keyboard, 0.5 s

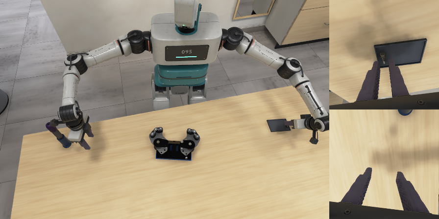R -376 965 441, 0 100 0, 7 0 100, 55. L 693 1072 598, -5 87 50, -100 0 -9, 19. Base. Camera 1114, -1 84 54, 100 1 0

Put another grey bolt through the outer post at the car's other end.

L> d1 f2 s2
